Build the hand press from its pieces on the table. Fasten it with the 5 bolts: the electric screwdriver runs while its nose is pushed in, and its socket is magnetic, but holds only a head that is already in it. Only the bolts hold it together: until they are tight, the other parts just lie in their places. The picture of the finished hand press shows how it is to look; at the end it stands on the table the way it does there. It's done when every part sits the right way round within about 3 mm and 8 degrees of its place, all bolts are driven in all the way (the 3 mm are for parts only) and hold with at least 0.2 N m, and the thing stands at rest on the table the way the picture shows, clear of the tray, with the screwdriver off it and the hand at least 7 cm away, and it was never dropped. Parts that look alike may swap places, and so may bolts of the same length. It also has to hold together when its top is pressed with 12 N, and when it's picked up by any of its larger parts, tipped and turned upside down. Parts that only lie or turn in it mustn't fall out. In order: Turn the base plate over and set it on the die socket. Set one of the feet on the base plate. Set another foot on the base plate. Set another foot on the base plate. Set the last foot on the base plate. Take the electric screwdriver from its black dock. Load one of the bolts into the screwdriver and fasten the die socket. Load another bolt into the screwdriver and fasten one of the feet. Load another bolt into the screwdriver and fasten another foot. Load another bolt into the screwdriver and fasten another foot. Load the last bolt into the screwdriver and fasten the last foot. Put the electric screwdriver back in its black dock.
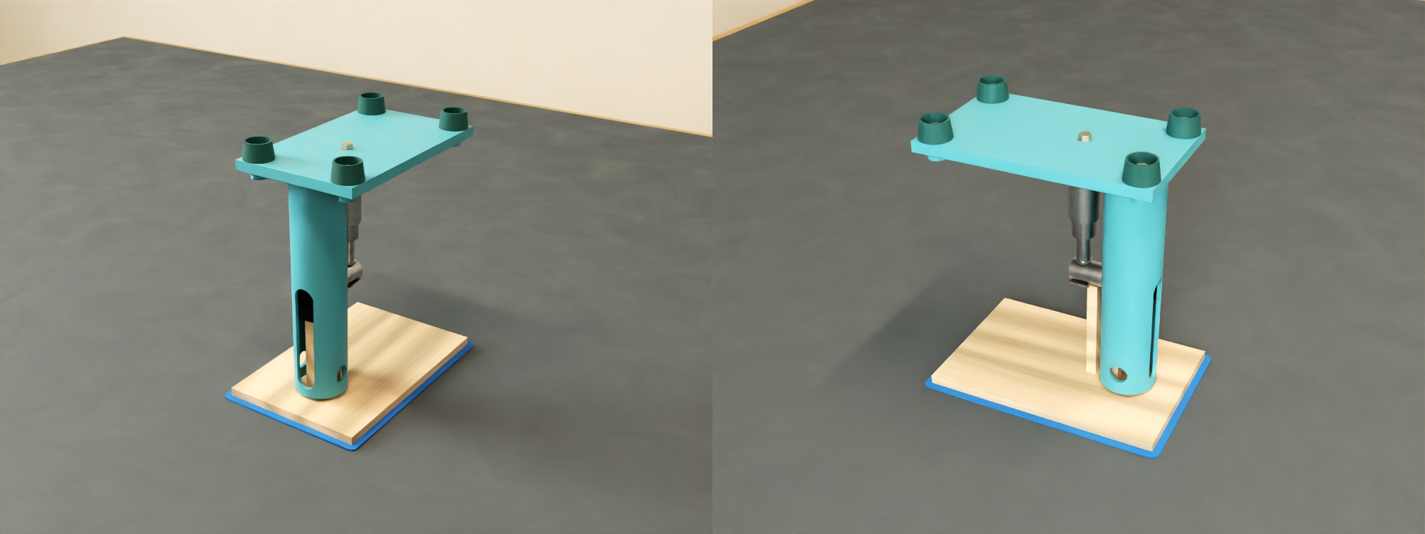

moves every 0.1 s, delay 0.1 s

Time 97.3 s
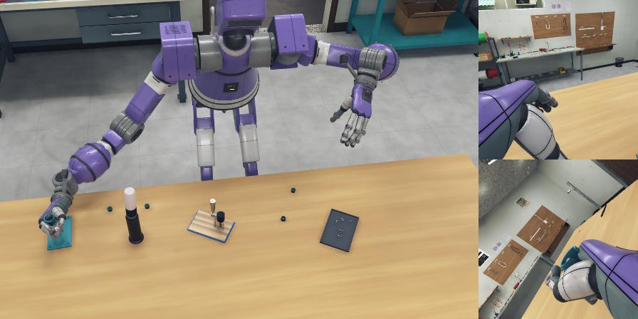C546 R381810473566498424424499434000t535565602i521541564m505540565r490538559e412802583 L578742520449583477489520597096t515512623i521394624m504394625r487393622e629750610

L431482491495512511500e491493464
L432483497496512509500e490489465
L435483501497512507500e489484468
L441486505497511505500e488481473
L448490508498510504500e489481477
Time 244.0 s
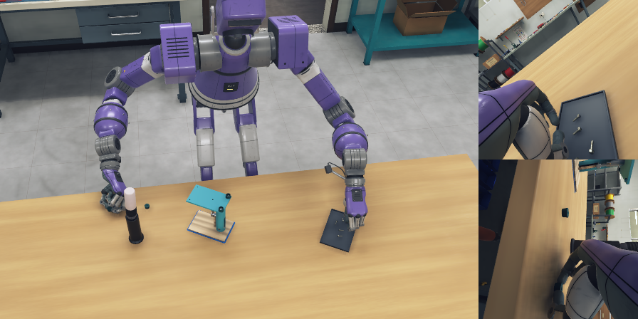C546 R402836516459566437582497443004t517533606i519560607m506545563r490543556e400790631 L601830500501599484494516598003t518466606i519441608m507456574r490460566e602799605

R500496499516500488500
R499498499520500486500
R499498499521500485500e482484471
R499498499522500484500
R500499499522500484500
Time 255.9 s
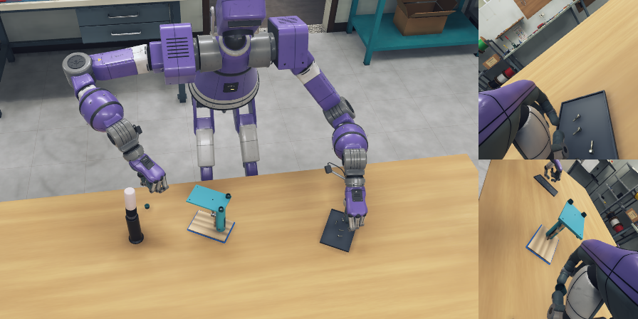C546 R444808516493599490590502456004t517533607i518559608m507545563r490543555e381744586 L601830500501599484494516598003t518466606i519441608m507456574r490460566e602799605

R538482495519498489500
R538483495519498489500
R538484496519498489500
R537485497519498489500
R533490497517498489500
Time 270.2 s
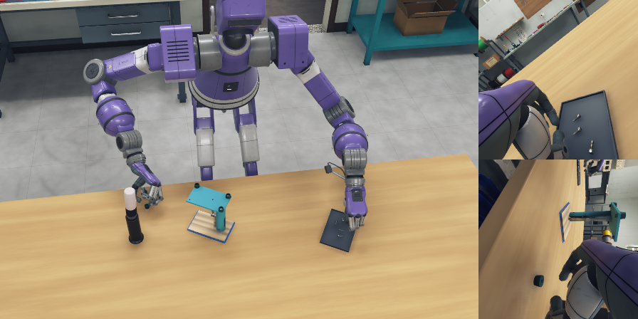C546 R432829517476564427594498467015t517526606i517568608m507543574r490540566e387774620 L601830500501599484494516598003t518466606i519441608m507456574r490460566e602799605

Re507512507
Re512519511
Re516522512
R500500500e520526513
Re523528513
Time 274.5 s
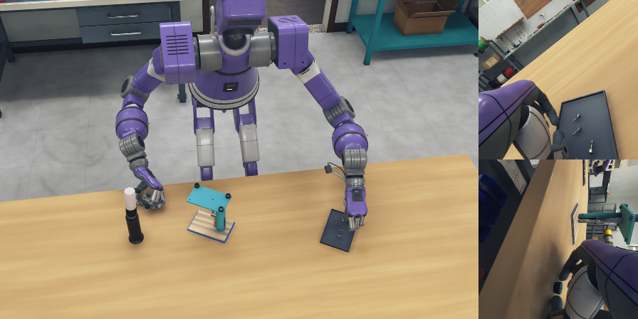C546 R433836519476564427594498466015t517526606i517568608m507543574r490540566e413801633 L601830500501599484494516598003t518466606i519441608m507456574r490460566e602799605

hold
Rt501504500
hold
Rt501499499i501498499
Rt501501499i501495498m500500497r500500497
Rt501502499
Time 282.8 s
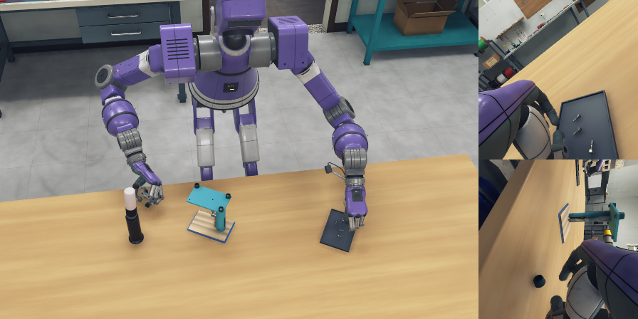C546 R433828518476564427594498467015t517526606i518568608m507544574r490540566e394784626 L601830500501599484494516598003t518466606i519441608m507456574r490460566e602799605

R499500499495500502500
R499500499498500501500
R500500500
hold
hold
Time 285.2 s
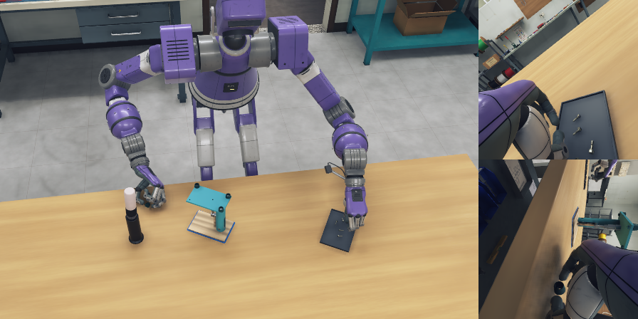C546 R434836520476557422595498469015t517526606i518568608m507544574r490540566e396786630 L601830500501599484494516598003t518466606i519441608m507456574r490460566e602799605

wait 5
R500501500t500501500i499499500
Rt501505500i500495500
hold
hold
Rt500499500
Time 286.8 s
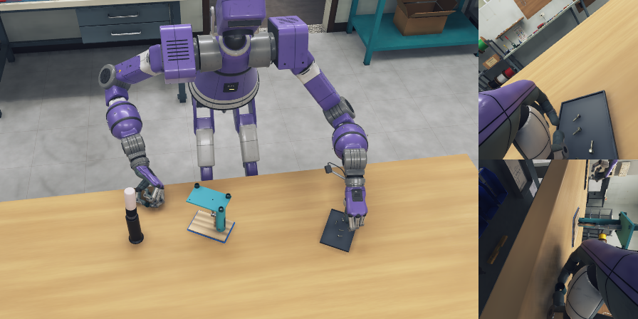C546 R434836520476558422595498469005t517532605i518560606m507544571r490540562e396786630 L601830500501599484494516598003t518466606i519441608m507456574r490460566e602799605

Rt501504499i501495499m500500497r500500497
Ri501495498m500500497r500501497
Rm500500497
Rm500500497r500501498
Rm500500497r500501498
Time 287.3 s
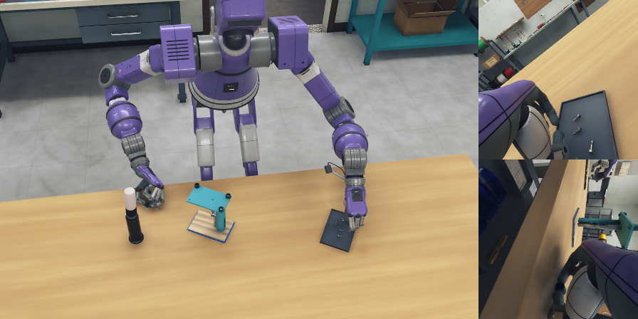C546 R434836520476557422595498469004t517533606i518560608m507544566r490541558e396786630 L601830500501599484494516598003t518466606i519441608m507456574r490460566e602799605

Rm500501498
Rr499501499e488487490
hold
Rr500501500
hold
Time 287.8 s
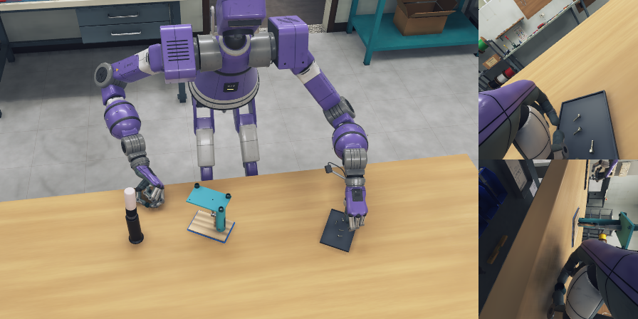C546 R434836520476557422595498469005t517533606i518560608m507545563r489543556e393782628 L601830500501599484494516598003t518466606i519441608m507456574r490460566e602799605

hold
hold
hold
R500498500
R500493500501500499500
R502484499504501497500t500503498
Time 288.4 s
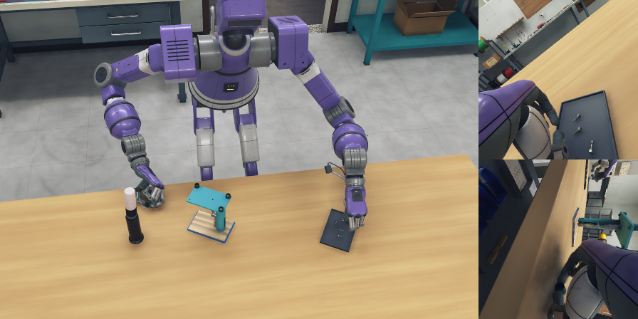C546 R434836520476558422595498469005t518533606i518560608m507545563r490543556e393782628 L601830500501599484494516598003t518466606i519441608m507456574r490460566e602799605

R505475498508503495500
R510471494512504492500
R515472490516505488500
R519475488519506486500e494501467
R521476487520507486500
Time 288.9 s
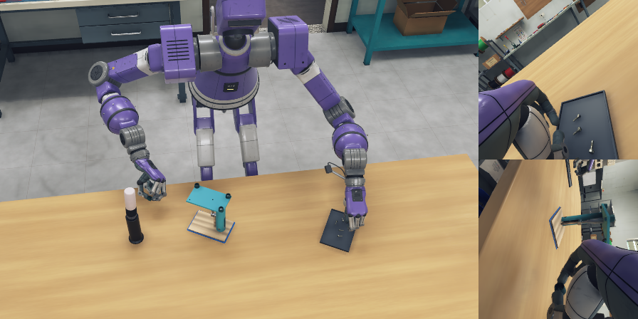C546 R438824519480573435593492463005t518533606i518560607m507545563r490543556e389778621 L601830500501599484494516598003t518466606i519441608m507456574r490460566e602799605

R522477487520507486500
R523476486520507486500
R523477486520507486500
R523477486520507486500
R522478486519507485500
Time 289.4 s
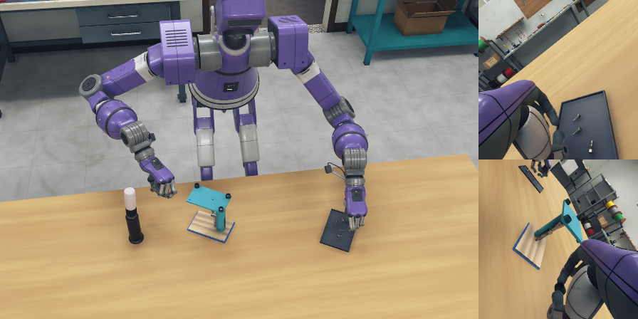C546 R450813513496595469584486447005t518533606i518560607m507545563r490543556e387776598 L601830500501599484494516598003t518466606i519441608m507456574r490460566e602799605

R521478486519507485500
R521479487519506485500
R521479487519506486500
R521479486519507486500t499503498
R521481487519507486500
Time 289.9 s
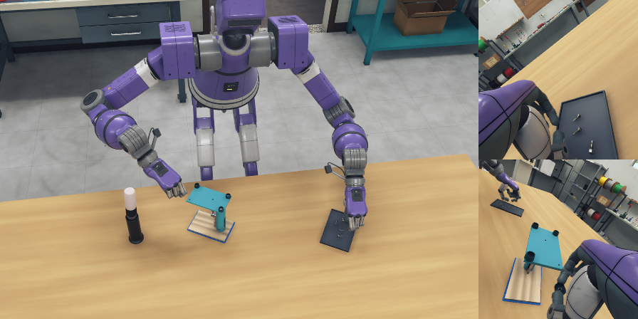C546 R463801507520598504572488432005t518533606i518560607m507545563r490543556e393778578 L601830500501599484494516598003t518466606i519441608m507456574r490460566e602799605

R519488489518506486500
R513498491516505488500
R508505494511504492500
R504509497506503495500
R502508499503502498500
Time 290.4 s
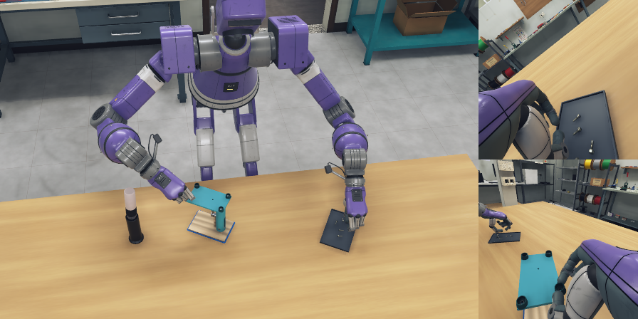C546 R472796503542586530563496422005t517533606i518560607m507545563r490543556e402782568 L601830500501599484494516598003t518466606i519441608m507456574r490460566e602799605

hold
R500501500500500500500
hold
hold
hold
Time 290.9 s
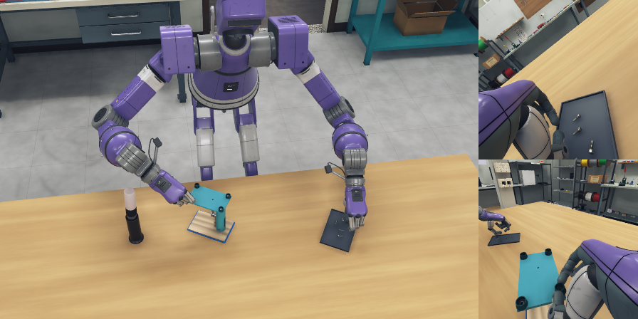C546 R473799503544584531562497421005t517533606i518560607m507545563r490543556e403784568 L601830500501599484494516598003t518466606i519441608m507456574r490460566e602799605

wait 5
Ri501495497
hold
hold
Ri501495498
hold
hold
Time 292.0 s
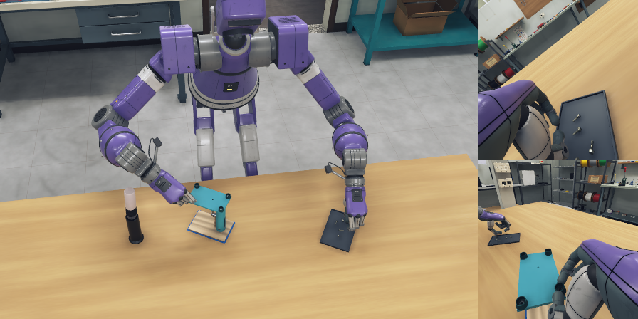C546 R473799503544584531562497421005t517533606i519560607m507545563r490543556e403784568 L601830500501599484494516598003t518466606i519441608m507456574r490460566e602799605

hold
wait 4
R501501500
R502502499
R502504500
R502506500
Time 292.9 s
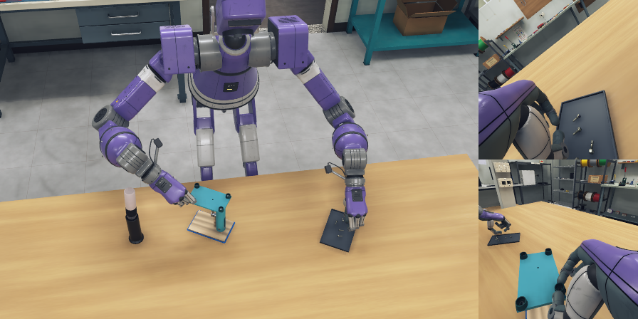C546 R473799502544584531562497421005t517533606i519560607m507545563r490543556e403784568 L601830500501599484494516598003t518466606i519441608m507456574r490460566e602799605

R502507500
R501506499
R501504499
R501503499
hold
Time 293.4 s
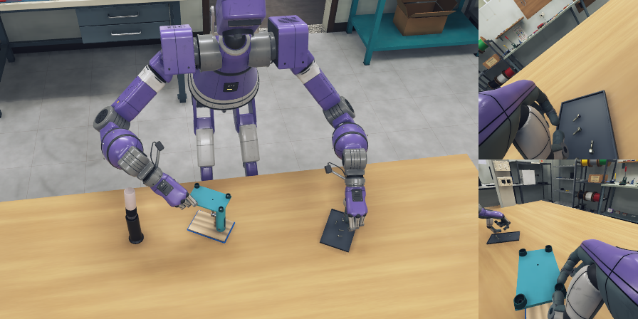C546 R474802502544584531562497421005t517533606i519560607m507545563r490543556e404785568 L601830500501599484494516598003t518466606i519441608m507456574r490460566e602799605

Rt500502499i500496498
Rt500501499i500498499
Rt500499500i500501500
hold
Rt500497500i500502500
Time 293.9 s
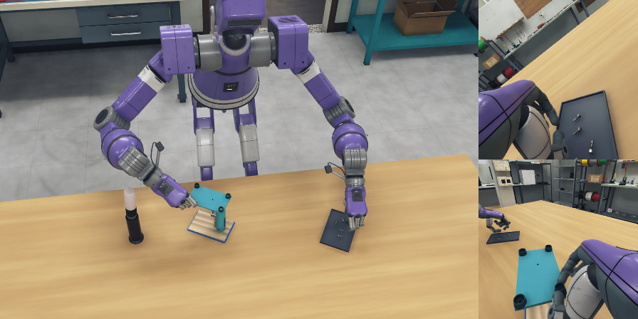C546 R474802502544584531562497421005t517532606i518560607m507545563r490543556e404785568 L601830500501599484494516598003t518466606i519441608m507456574r490460566e602799605

Rt500497500i500503500
Rt500494501i500506500m500500501r500499501
Rt500496500i499506500m500499505r500498505
Rm500500506r500499505
Rm500500506r500499505
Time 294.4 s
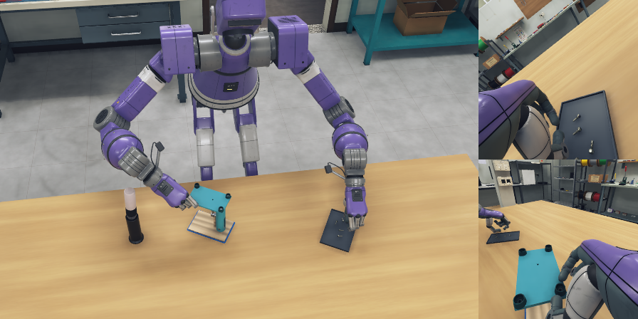C546 R474802502544584531562497421014t517526606i518567607m507544566r490542559e404785568 L601830500501599484494516598003t518466606i519441608m507456574r490460566e602799605

Rm499500506r500499505
Rm499499505r500499505
hold
hold
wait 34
R500496500
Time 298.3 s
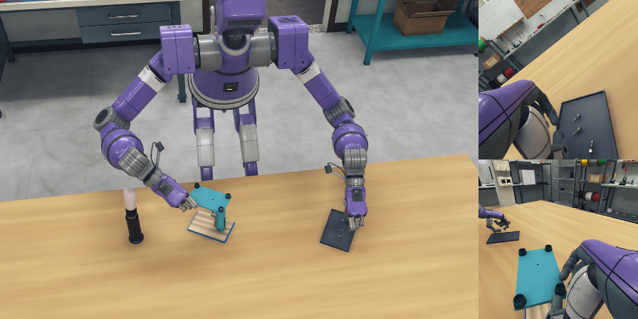C546 R474802502544584531562497421015t517526606i517568607m506544574r490541566e404785568 L601830500501599484494516598003t518466606i519441608m507456574r490460566e602799605

R500490500
R499481499
R497472498
R490468498501501498500
R483469497502503495500
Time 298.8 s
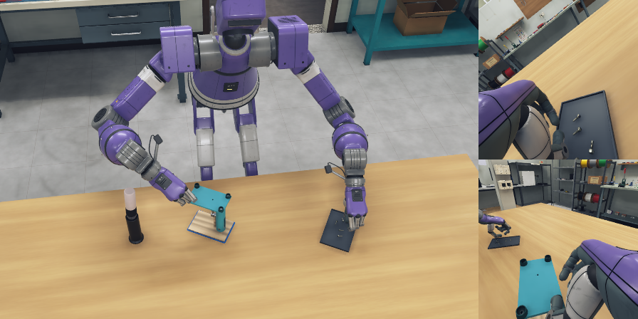C546 R473793502545584531561497421015t517526606i517568607m506544574r490541566e403782566 L601830500501599484494516598003t518466606i519441608m507456574r490460566e602799605

R473474494503505492500
R465479491504507489500
R462482490505508488500
R461482490505508487500
R460482490505508486500
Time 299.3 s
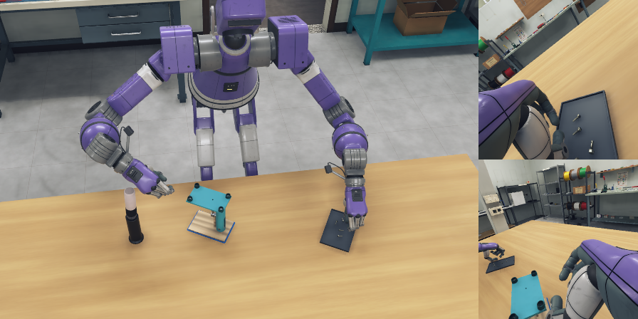C546 R457779497563572530550492414015t517526606i517568607m506544574r490541566e398778569 L601830500501599484494516598003t518466606i519441608m507456574r490460566e602799605

R460483490505508487500
R460485492505508487500
R461489494505508486500
R461496497505509486500
R460502499505509487500
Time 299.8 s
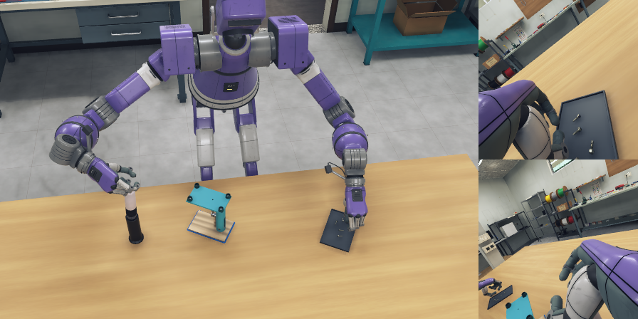C546 R436771493583550524534489407015t517526606i517568607m506544574r490541566e396776572 L601830500501599484494516598003t518466606i519441608m507456574r490460566e602799605

R459508500506508487500
R461513499505508487500
R467521499505508487500
R476529500505508487500
R485537499506508486500
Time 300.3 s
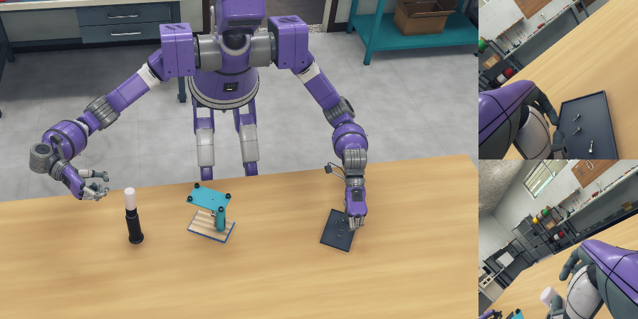C546 R416777492596526514516492402015t517526606i517568607m506544574r490541566e395779575 L601830500501599484494516598003t518466606i519441608m507456574r490460566e602799605

R493542499505508487500
R500539500505508488500
R506532500504507489500
R509519500503505493500
R511510500502503496500
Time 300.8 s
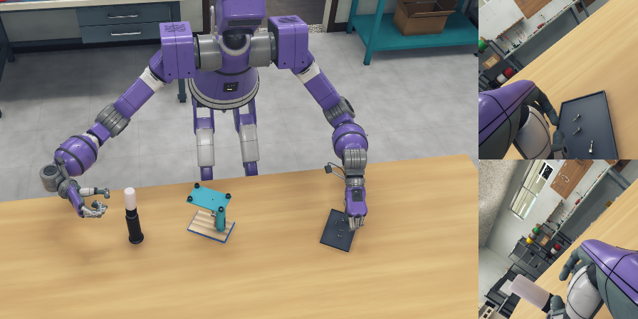C546 R415795492600502501501499400015t517526606i517568607m506544574r490541566e402791579 L601830500501599484494516598003t518466606i519441608m507456574r490460566e602799605

R508504501
hold
R500500500500500500500
hold
hold
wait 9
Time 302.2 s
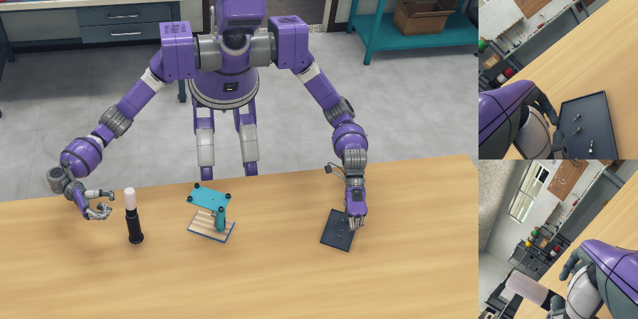C546 R417797492600500499499500400015t517526606i517568607m506544574r490541566e404794581 L601830500501599484494516598003t518466606i519441608m507456574r490460566e602799605

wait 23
Rt500499501i500501502m500500501
Rt501495507i499506509m500500508r500499503
Rt501484516i500520516m499506527r500497519
Rt499471516i502531514m498532545r498519546
Rt499469509i504525507m498554540r497552551
Rm499549521r498566532
Rt499491499i502506499m501528504
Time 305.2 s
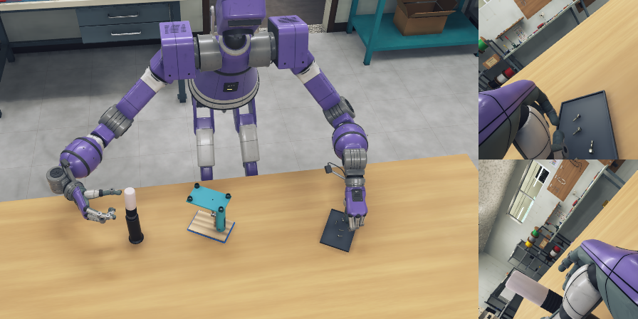C546 R417797492600500499499500400074t517498625i519600626m503573621r488558614e404794581 L601830500501599484494516598003t518466606i519441608m507456574r490460566e602799605

Rt498496499m500515500r500518498
Rm500508500r500506499
hold
hold
hold
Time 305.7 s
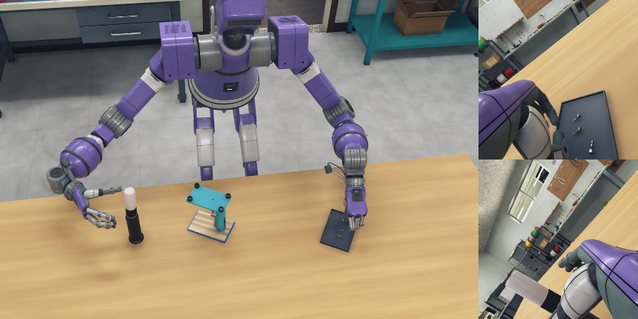C546 R417797492600500499499500400096t515487623i521604625m504606625r487607622e404794581 L601830500501599484494516598003t518466606i519441608m507456574r490460566e602799605

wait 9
R502500500
R506500499
R513500499
R520500499
R525499499e504508509
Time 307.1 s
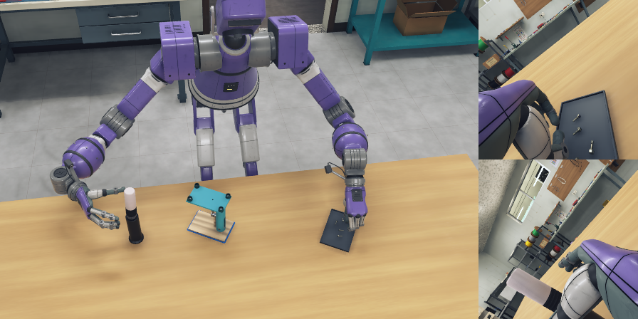C546 R421797491600500499499500400096t515487623i521604625m504606625r487607622e405795582 L601830500501599484494516598003t518466606i519441608m507456574r490460566e602799605

R528499500
R527500500
R525500499
R522500499
R520501500
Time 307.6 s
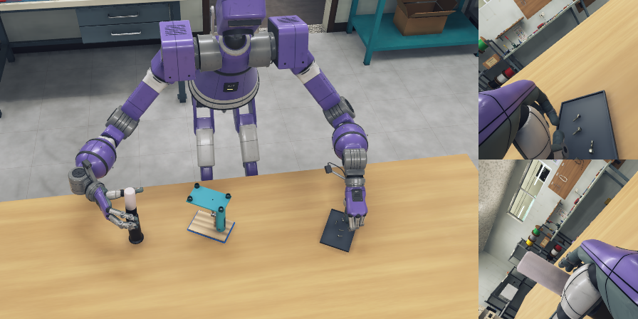C546 R435796491600500499499500400096t515487623i521604625m504606625r487607622e408800586 L601830500501599484494516598003t518466606i519441608m507456574r490460566e602799605

R517501500
R516501500
R514500500
R510500500
R505500500
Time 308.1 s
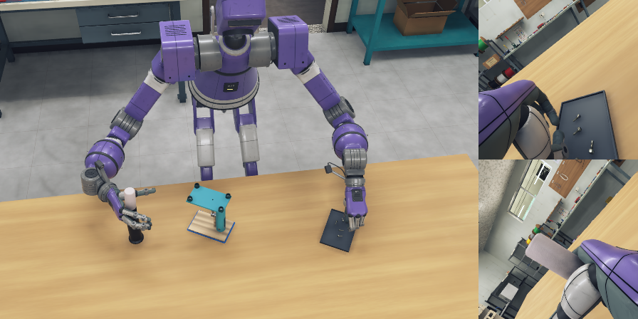C546 R444796491600500499499500400096t515487623i521604625m504606625r487607622e411802588 L601830500501599484494516598003t518466606i519441608m507456574r490460566e602799605

hold
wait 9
Ri500501500
Rt503510503i501482503m500492500r500499500
Rt510529504i500448491m501463493r500476501
Rt514555496i499437461m501438465r502439481
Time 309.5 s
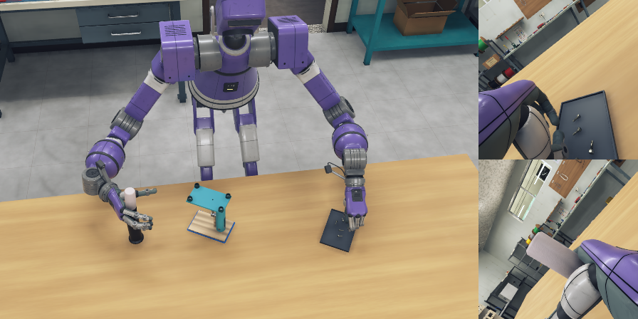C546 R444797491600500499499500400088t517493625i521592627m504600625r487605622e411803588 L601830500501599484494516598003t518466606i519441608m507456574r490460566e602799605

Rt515560482i500462440m501448444r503435449
Rt509542480i500490453r501462442
Rt505520486m500497476r501491462
Rt502510492i500505490m500500488r501500486
Rt499505495i500506489m501502489r500501490
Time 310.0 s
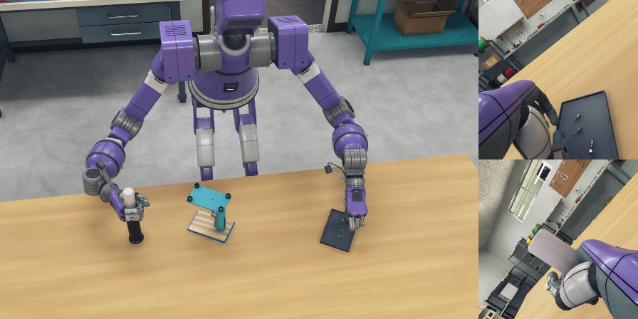C546 R445797491600500499499500400000t534557608i521538573m505539574r490535569e411803588 L601830500501599484494516598003t518466606i519441608m507456574r490460566e602799605

Rt499505496i500507489m501502488r500502490
Rt500505497i500507488m500504489r500503489
R501499501t501503498i500508488m500505489r500504488
R501497501t501503497i500509487m500505488r500504488
R501491501t500504497m500506488r500505488
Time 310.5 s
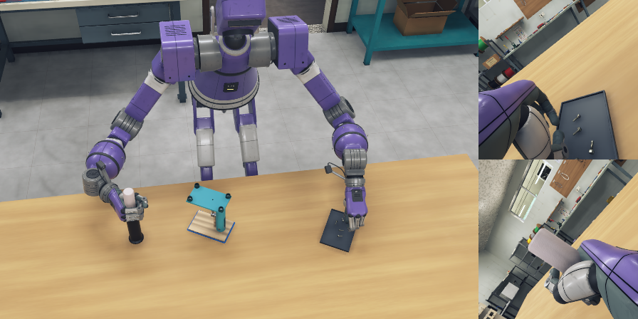C546 R445796491600500500500499400000t534562605i520537571m505537571r490534567e411803588 L601830500501599484494516598003t518466606i519441608m507456574r490460566e602799605

R502483501i501510487m500507487r500506487
R501473501i501510486m500507487r500507487
R501466500m500508486r500507487
R501461500r500508487e484486499
R500459500m500509486r500508487
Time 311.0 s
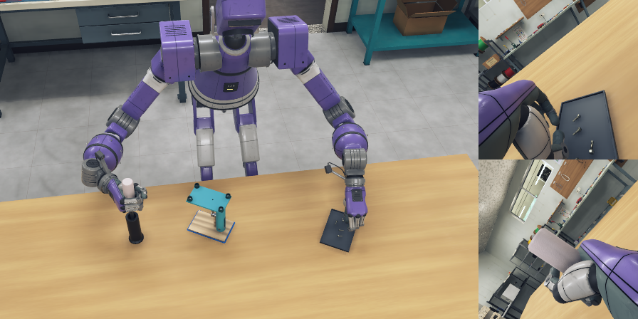C546 R446784491600500499499500400000t535562604i520536570m505536570r491533565e408800588 L601830500501599484494516598003t518466606i519441608m507456574r490460566e602799605

R500460500
R500464499
R499473499i501510486
R499482500
R500491500m500509486r499508487
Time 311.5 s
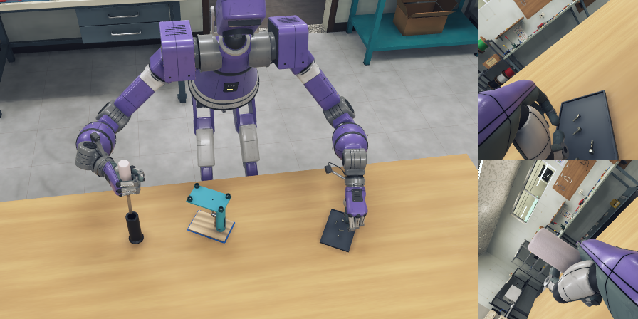C546 R446766491600500499499500400000t535562604i520536570m505536570r491532564e401793586 L601830500501599484494516598003t518466606i519441608m507456574r490460566e602799605

hold
R500499500
Ri500510487r500508487
hold
Rm501509486
hold
hold
hold
Rm500509486
hold
hold
Rr500508488
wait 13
Rr499509489
Rm500509487
hold
hold
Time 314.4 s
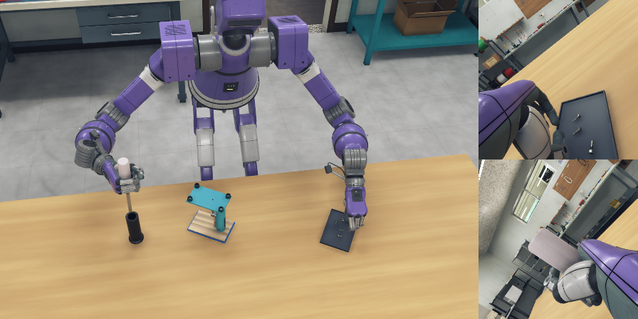C546 R446765491600499499499500400000t535562604i520536570m505536569r491532564e401792586 L601830500501599484494516598003t518466606i519441608m507456574r490460566e602799605

hold
Ri501510486
Rr500508488
hold
hold
hold
hold
hold
Ri501510487
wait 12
Ri500510487
hold
hold
hold
hold
hold
hold
hold
hold
Rm500510487
hold
hold
hold
hold
hold
Ri501510487
hold
hold
hold
hold
L498502500
L495504499500499500500
L492508499500498500500
R500500500500500501500 L490510499500497500500
L492511499
